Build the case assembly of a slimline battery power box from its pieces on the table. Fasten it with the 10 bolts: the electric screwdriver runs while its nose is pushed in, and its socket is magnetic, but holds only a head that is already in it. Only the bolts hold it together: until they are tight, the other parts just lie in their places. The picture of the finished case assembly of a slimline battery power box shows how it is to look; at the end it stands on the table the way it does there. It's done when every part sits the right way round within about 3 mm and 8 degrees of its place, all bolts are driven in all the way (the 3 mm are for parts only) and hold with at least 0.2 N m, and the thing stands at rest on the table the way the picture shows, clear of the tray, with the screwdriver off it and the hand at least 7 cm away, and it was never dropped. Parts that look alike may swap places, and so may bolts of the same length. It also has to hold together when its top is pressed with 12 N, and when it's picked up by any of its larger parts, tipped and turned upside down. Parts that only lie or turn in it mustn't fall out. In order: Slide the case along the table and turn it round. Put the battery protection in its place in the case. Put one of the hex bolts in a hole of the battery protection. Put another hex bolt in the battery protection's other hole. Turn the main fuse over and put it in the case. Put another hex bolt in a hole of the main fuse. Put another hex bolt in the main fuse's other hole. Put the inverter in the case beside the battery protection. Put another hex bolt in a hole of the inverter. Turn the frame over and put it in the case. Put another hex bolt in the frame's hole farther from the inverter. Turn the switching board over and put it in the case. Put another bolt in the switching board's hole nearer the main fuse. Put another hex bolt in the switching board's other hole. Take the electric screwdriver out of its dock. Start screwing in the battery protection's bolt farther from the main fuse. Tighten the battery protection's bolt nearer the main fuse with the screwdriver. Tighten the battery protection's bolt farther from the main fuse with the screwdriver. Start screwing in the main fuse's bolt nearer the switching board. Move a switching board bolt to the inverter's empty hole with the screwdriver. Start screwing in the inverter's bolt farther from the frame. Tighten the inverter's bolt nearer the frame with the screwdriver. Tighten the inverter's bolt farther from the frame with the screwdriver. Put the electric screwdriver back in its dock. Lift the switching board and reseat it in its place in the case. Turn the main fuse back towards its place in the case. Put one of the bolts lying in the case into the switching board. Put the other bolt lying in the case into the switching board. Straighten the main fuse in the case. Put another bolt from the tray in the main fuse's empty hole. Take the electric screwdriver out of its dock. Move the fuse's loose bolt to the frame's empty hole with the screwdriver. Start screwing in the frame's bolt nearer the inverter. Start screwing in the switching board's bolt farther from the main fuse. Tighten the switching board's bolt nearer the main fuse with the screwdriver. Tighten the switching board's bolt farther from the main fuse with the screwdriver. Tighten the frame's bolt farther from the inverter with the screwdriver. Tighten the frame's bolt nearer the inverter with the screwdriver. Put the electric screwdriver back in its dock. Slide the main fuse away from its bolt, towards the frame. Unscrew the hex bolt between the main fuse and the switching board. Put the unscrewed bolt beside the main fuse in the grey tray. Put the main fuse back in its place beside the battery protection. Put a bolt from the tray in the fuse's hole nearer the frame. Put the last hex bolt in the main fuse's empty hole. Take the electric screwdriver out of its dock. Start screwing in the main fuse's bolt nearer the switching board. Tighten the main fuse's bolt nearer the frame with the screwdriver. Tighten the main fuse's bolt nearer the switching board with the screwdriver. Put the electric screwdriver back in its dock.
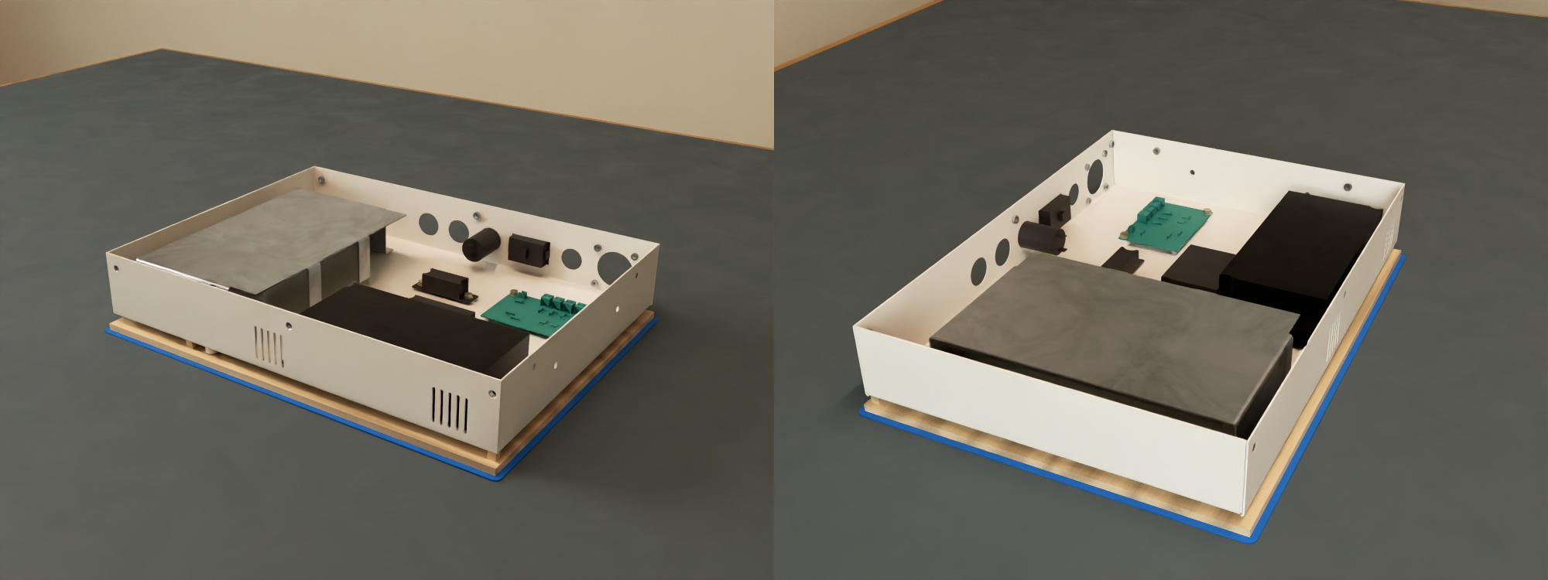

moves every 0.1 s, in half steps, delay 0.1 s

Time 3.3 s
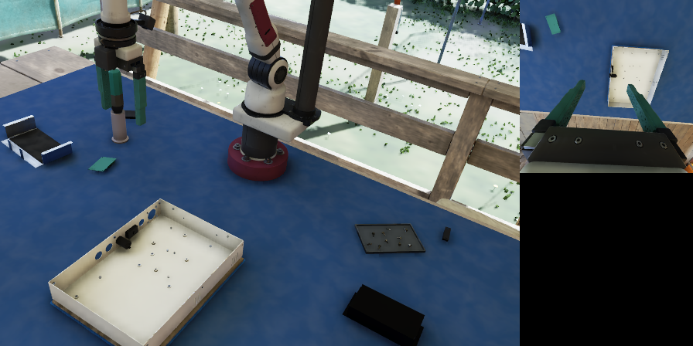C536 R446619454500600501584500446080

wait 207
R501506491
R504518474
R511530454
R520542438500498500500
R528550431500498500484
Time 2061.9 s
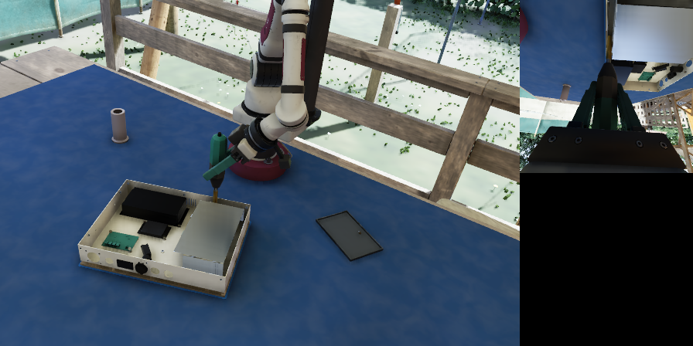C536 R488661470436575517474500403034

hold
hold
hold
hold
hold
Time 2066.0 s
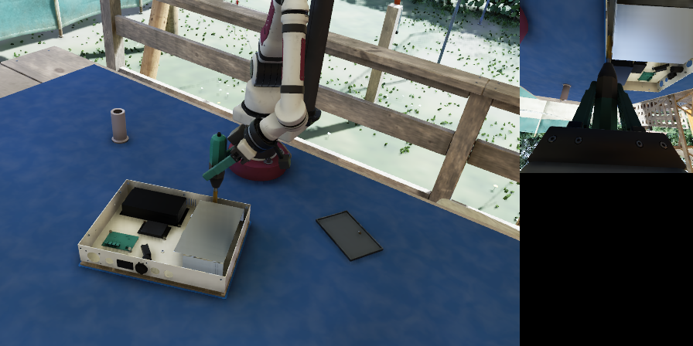C536 R487661470437575517474500403034

R498506499
R500504500
hold
hold
hold
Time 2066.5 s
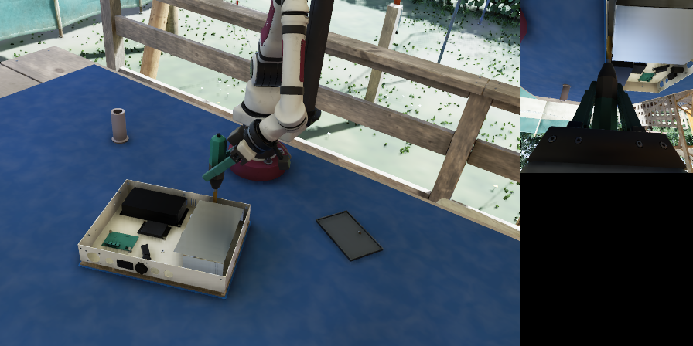C536 R487661470437575517474500403034

R500500500
R500498500
hold
R500500500
hold
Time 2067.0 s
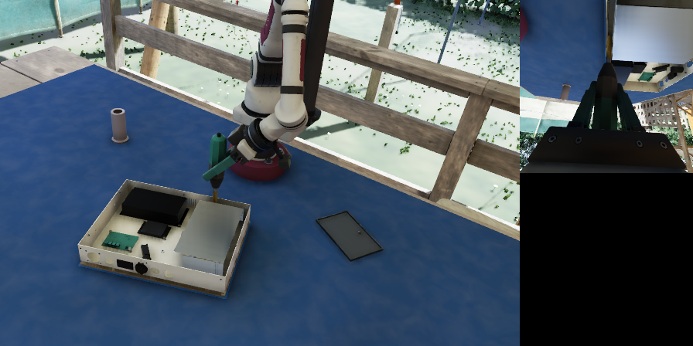C536 R487661470436575517474500403034

hold
hold
hold
hold
hold
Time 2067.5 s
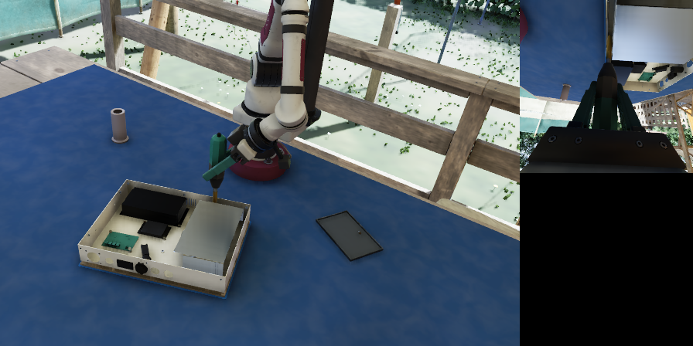C536 R487661470436575517474500403034

hold
hold
hold
hold
hold
hold
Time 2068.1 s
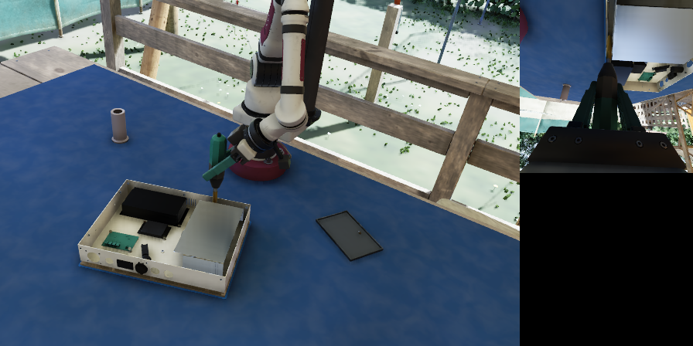C536 R487661470436575517474500403034

hold
hold
hold
hold
hold
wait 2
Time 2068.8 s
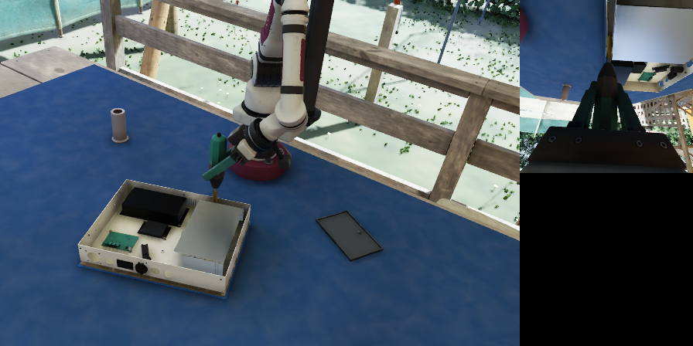C536 R487661470436575517474500403034

hold
hold
hold
hold
hold
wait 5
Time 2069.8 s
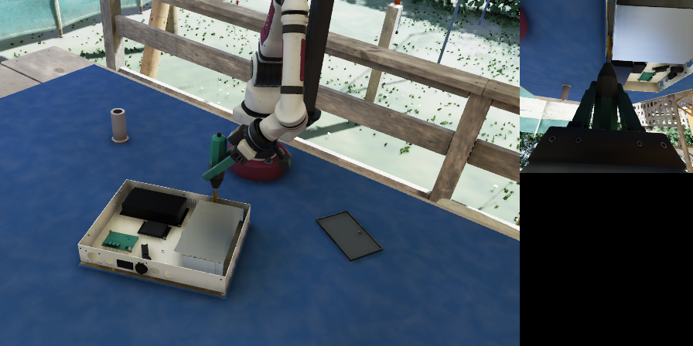C536 R487661470436575517474500403034

hold
hold
hold
hold
hold
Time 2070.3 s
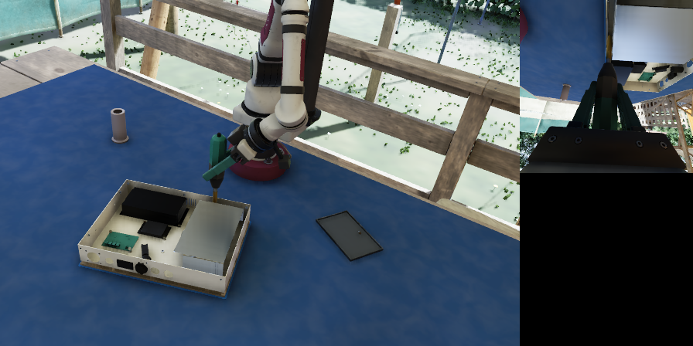C536 R487661470436575517474500403034

hold
hold
hold
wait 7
R500498500
R500496500
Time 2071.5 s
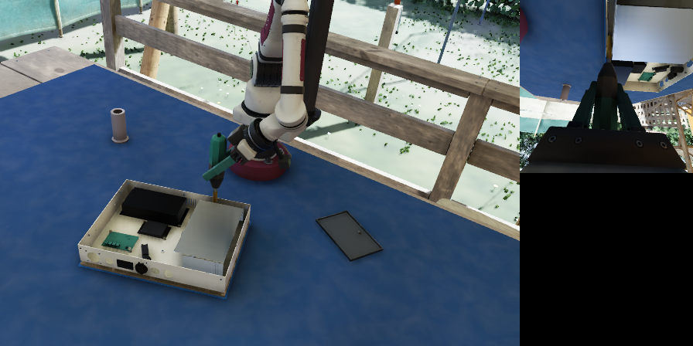C536 R487661470436575517474500403034

R499494502
R497496500
R497500500
R500504500
hold
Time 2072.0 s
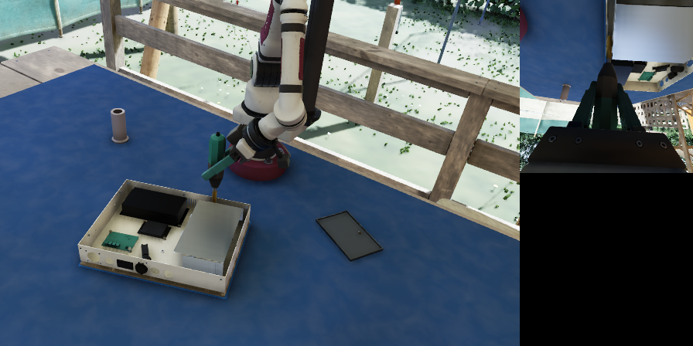C536 R487661470437576517474500403034

hold
hold
hold
hold
hold
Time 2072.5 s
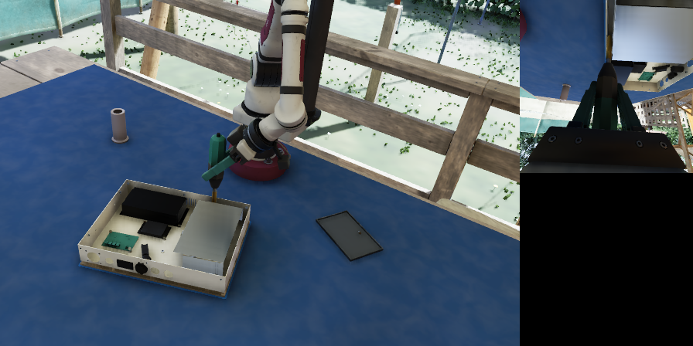C536 R487661470436575517474500403034

hold
hold
hold
hold
hold
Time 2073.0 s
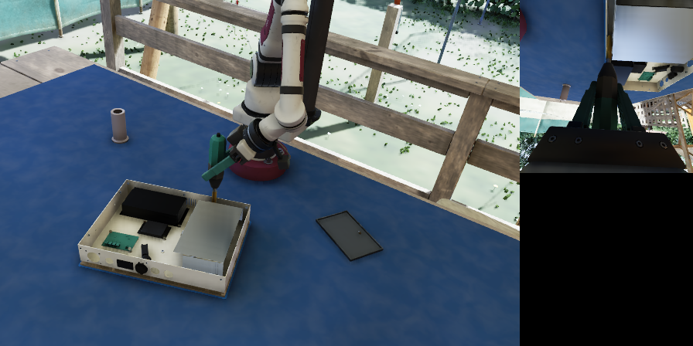C536 R487661470436575517474500403034

hold
hold
hold
hold
hold
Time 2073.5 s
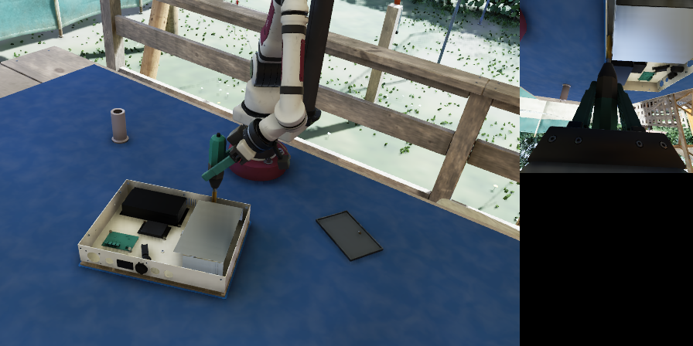C536 R487661470436575517474500403034

hold
hold
hold
hold
hold
hold
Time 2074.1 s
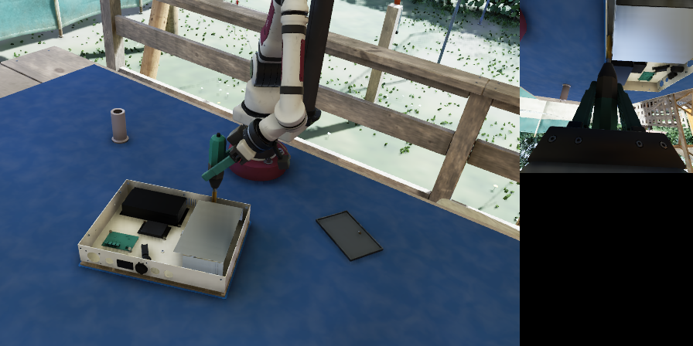C536 R487661470436575517474500403034

hold
hold
hold
hold
hold
hold
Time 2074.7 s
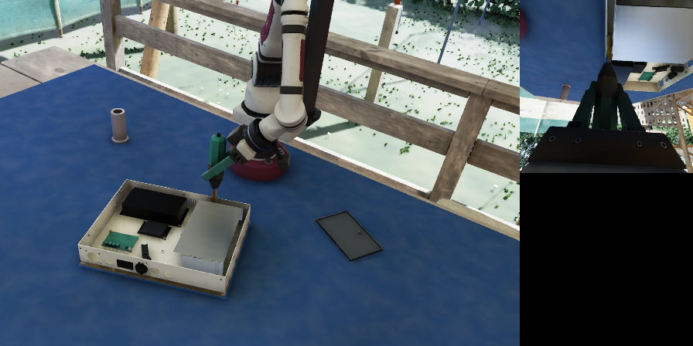C536 R487661470436575517474500403034

hold
hold
hold
hold
hold
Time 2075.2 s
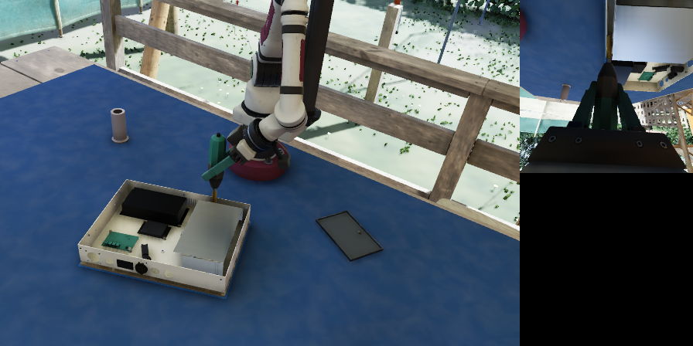C536 R487661470436575517474500403034

hold
hold
hold
hold
hold
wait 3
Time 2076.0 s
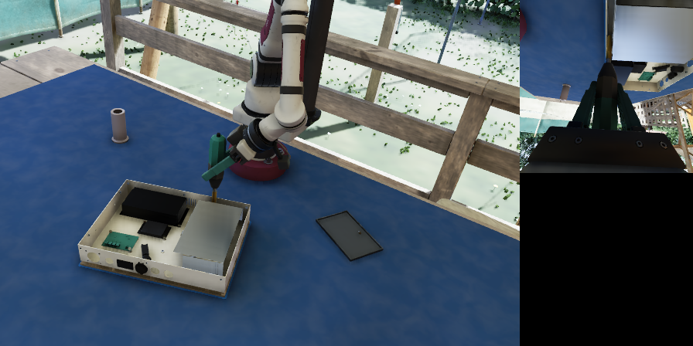C536 R487661470436575517474500403034

hold
hold
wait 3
R500502500
R499506502
R497510500
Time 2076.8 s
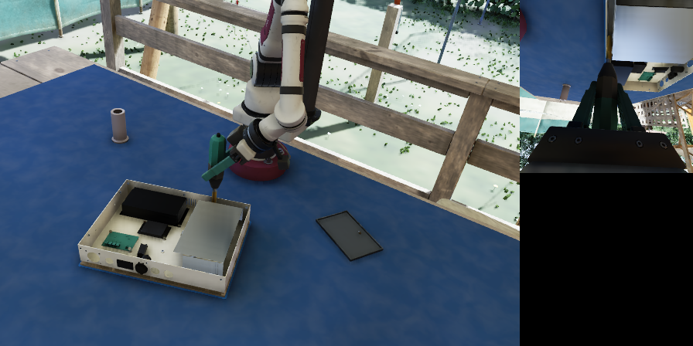C536 R487661470436575517474500403034

R497510500
hold
hold
hold
hold
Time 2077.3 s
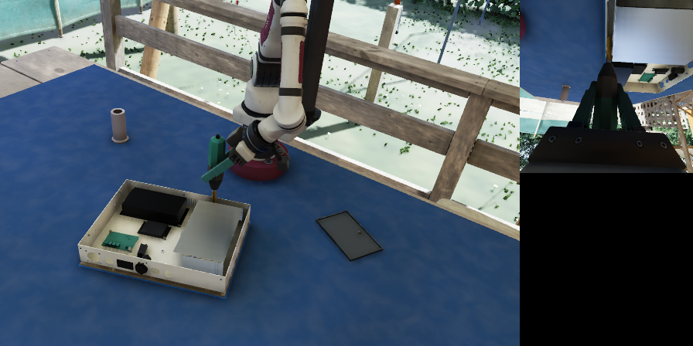C536 R487662470437575517474500403034

hold
hold
R498500499
R500494500
hold
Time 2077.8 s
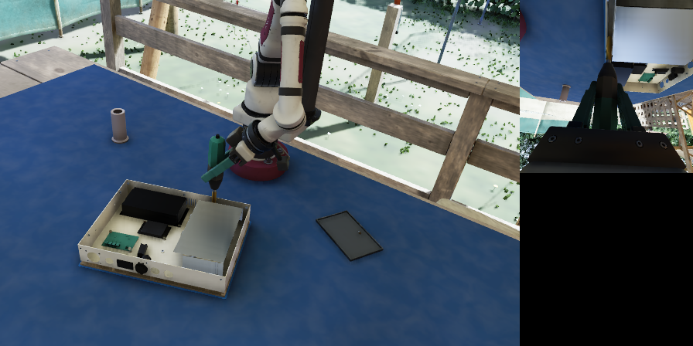C536 R487662470437576517474501403034

hold
hold
R500500500
hold
hold
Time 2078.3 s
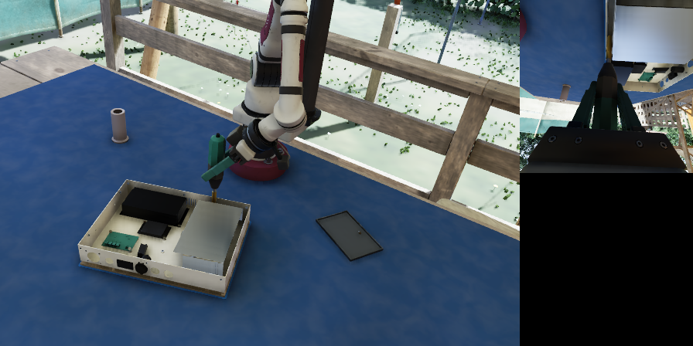C536 R487661470436575517474500403034

hold
hold
hold
hold
hold
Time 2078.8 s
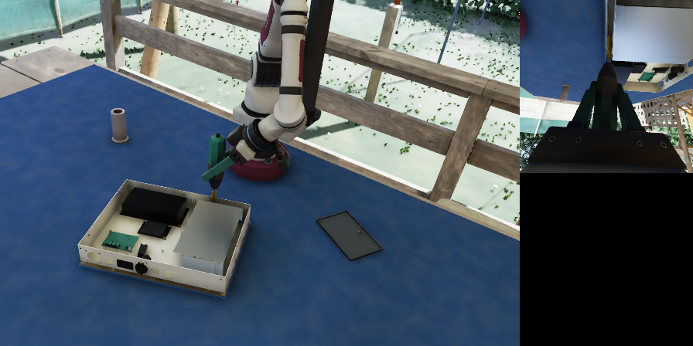C536 R487661470436575517474500403034

hold
hold
hold
hold
hold
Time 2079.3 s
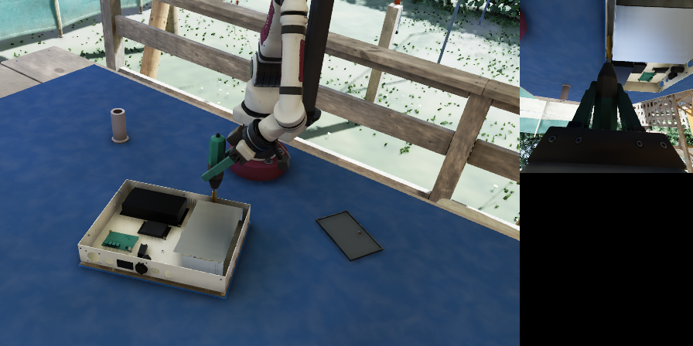C536 R487661470436575517474500403034

hold
hold
hold
hold
hold
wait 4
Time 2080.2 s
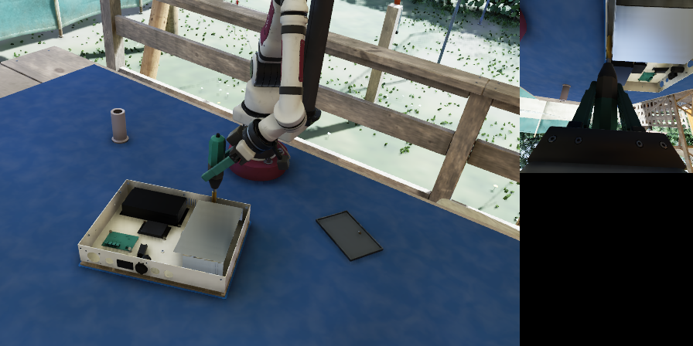C536 R487661470436575517474500403034

hold
hold
hold
hold
hold
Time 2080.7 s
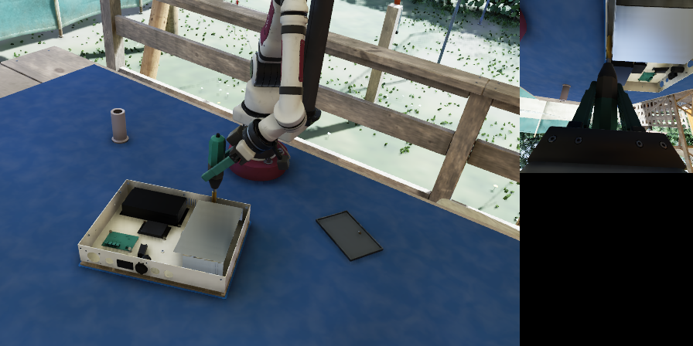C536 R487661470436575517474500403034

hold
hold
hold
hold
hold
hold
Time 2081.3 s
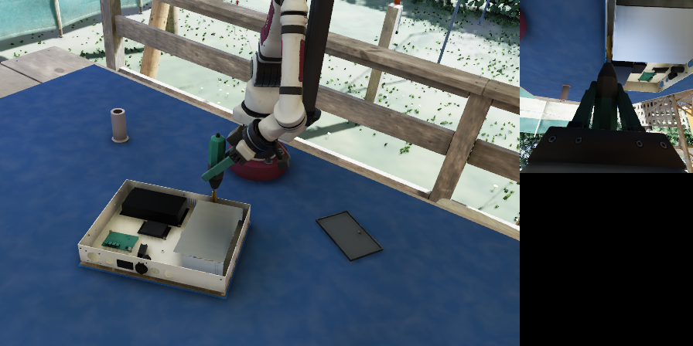C536 R487661470436575517474500403034

hold
hold
hold
hold
hold
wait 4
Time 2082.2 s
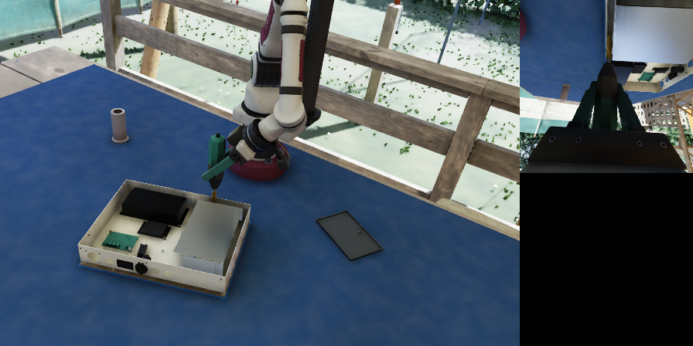C536 R487661470436575517474500403034

hold
R499488502
R499470502
R500454500
R501446498
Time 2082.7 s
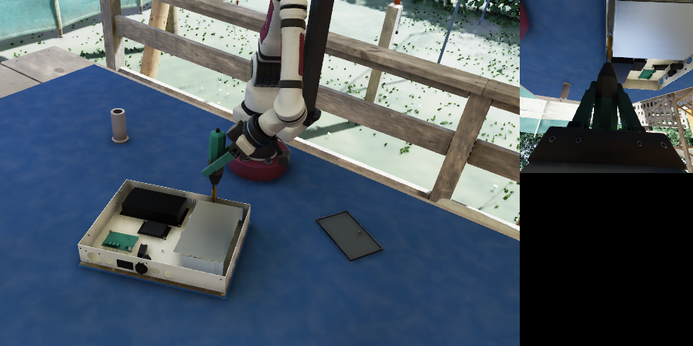C536 R487657470437576517474500403033

R497450493
R492462487500502503500
R477474474502506501500
R463484456500508500500
R446492446499510502500
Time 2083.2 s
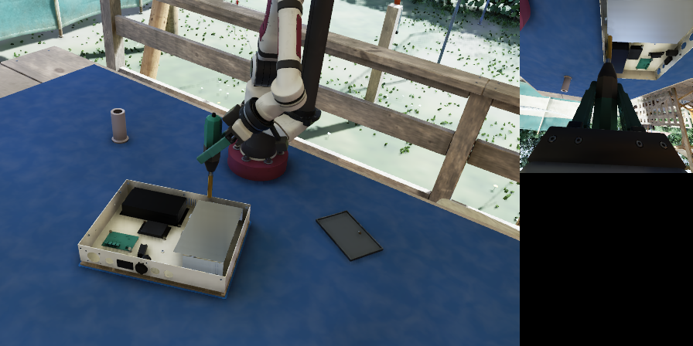C536 R483647465438576520471501404034

R432498441499512502500
R422502444497512500500
R415504450497512500500
R406504459498512503500
R400504467498510503500
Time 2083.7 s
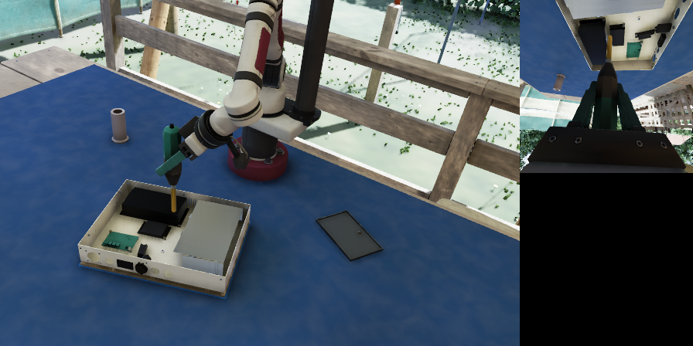C536 R463648452441576527459501409034

R398504478498510503500
R401506487500510503500
R411510493500510503500
R427512499499508504500
R448514500
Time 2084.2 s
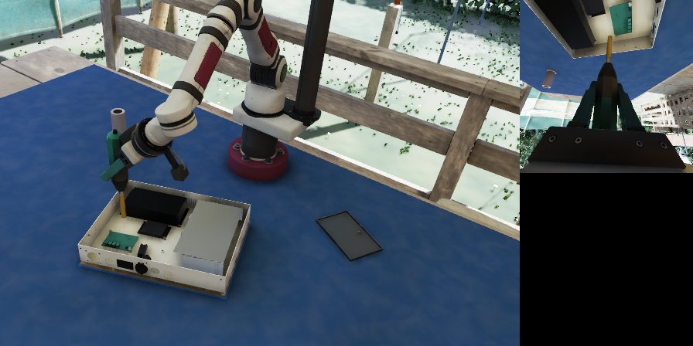C536 R438650448444575534449501414034

R471518499499502502500
R488516499
R497510500
hold
R500500500
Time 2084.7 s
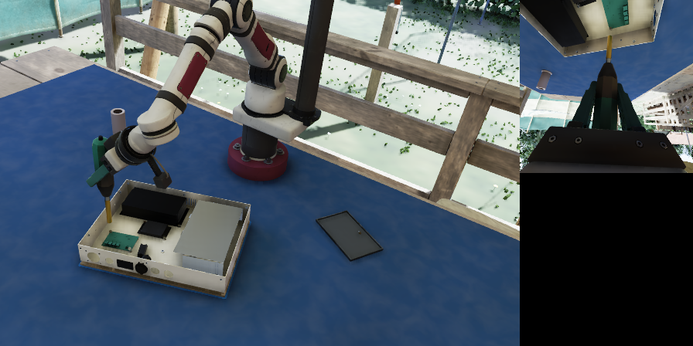C536 R432654448443575534448500414034

hold
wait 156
R499504494
R496512485
R496518485
R499522492
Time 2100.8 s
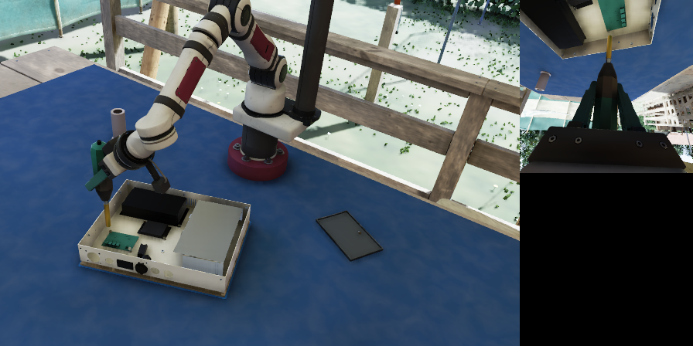C536 R432656446444575535448500415034

R500520497
R500514500
R500508500
hold
hold
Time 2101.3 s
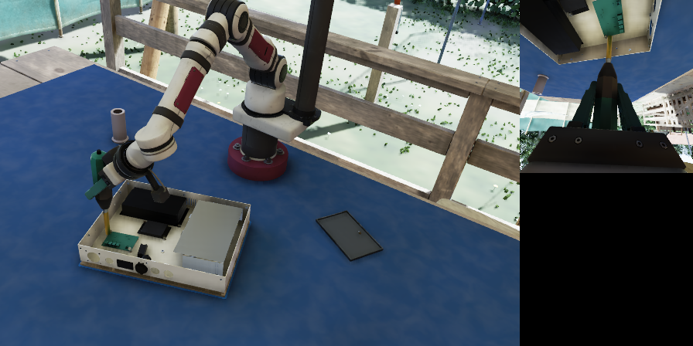C536 R431660445443575534448500414034

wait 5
R500500500
R500502500
hold
R502500501
R503498502
R505498504
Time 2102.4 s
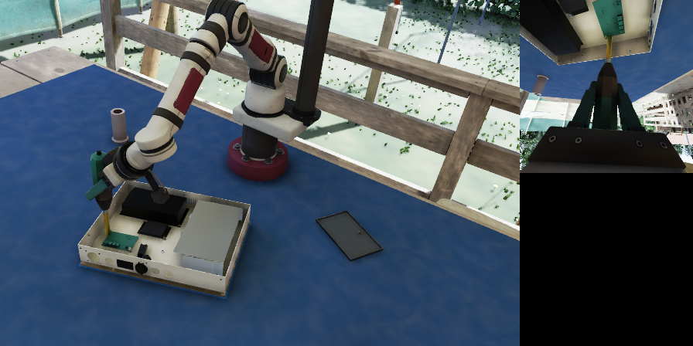C536 R431661445443575534448500414034

R502498504
hold
R500498500
hold
hold
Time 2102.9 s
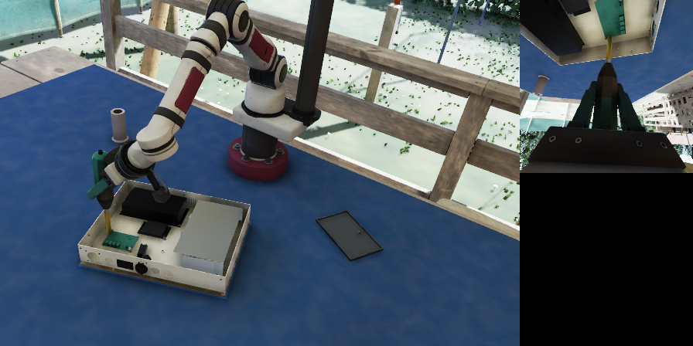C536 R432661446443575534448500414034

hold
hold
hold
hold
R500498497
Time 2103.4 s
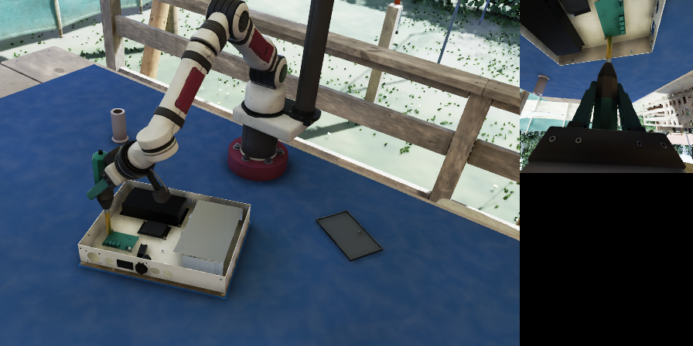C536 R432661446443575534448500414034

R500496497
R500490497
R501488498
hold
R500496500
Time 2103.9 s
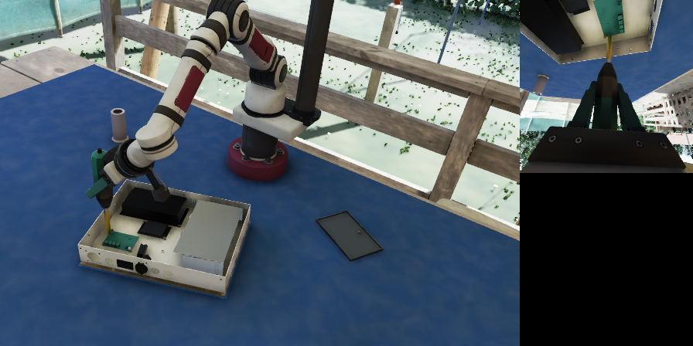C536 R432660446443575534448500414034

hold
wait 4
R500496500
R503484502
R505472506
R507474510
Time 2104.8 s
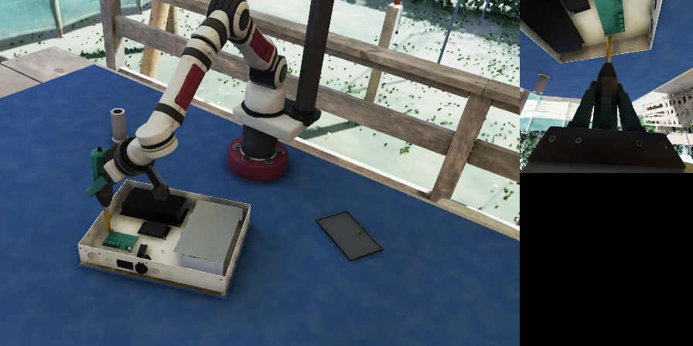C536 R432658446443575534448500414034

R506482512
R504490508
R502494504
hold
hold
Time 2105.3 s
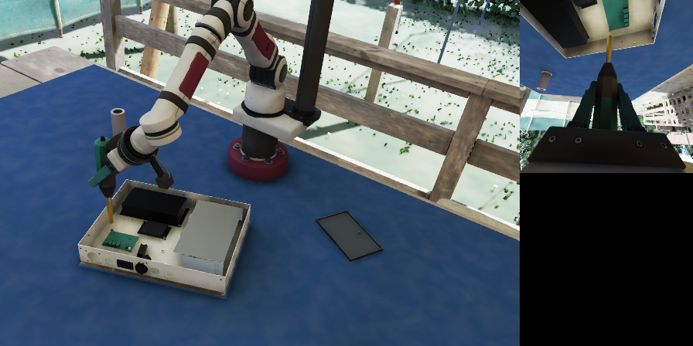C536 R433654448443575534448500414034

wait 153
R501500498
R505508489
R510520480
R509524484
R505526494
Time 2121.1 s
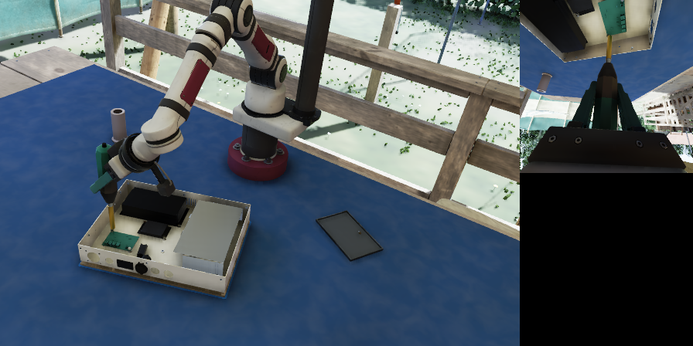C536 R434657446443575535448500415034

R503516500
hold
R501498498
hold
hold
hold
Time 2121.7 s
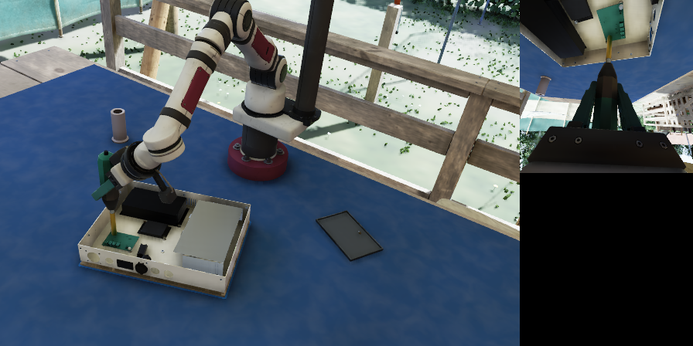C536 R435660445443575534448500414034

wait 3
R498500499
R498502499
hold
R500500500
R500500500
R500502500
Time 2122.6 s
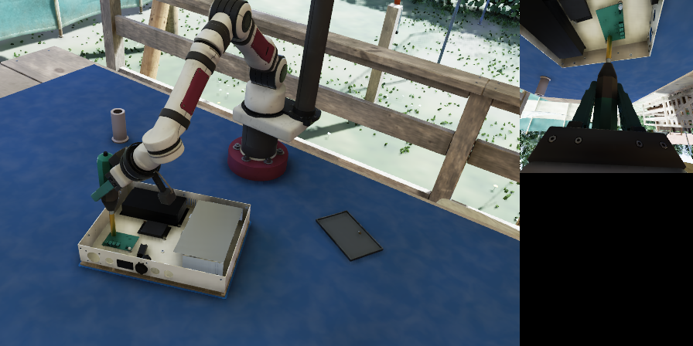C536 R435661445443575534448500414034

R501502498
hold
R500502500
R500504500
R500498500
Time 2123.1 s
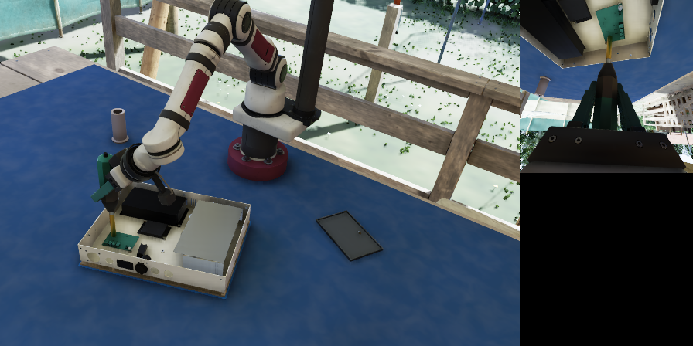C536 R435661445443575534448500414034

hold
hold
hold
hold
hold
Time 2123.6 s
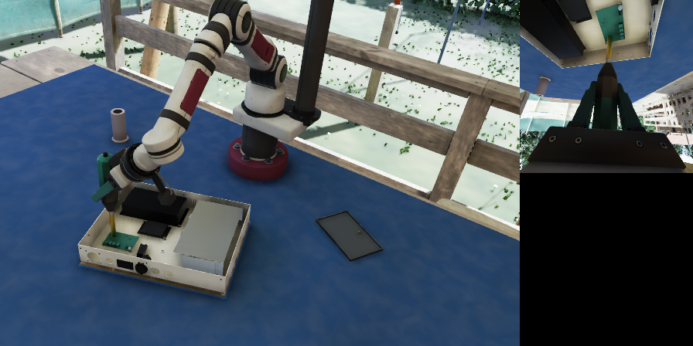C536 R435661445443575534448500414034

hold
hold
hold
hold
R501494498
R501488498
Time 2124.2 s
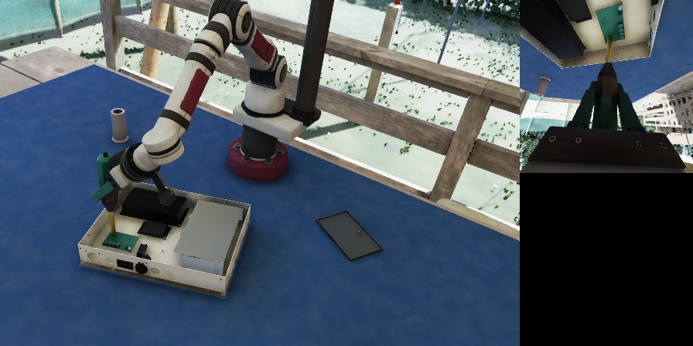C536 R435661445443575534448500414034

R501484498
R500484500
R500488500
hold
hold
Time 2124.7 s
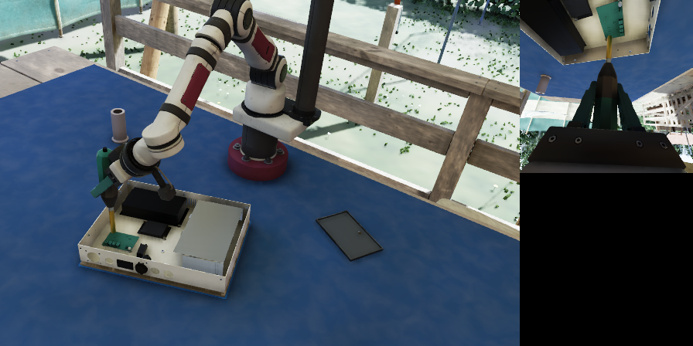C536 R435658445443575534448500414034

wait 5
R498488503
R495476506
R493476510
R491482513500498500500
R493490510
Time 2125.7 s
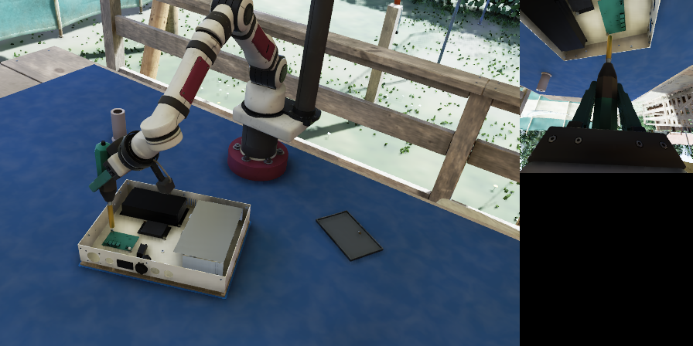C536 R434655446443575534448500414034

R496494505
hold
hold
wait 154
R503500500
R502510501
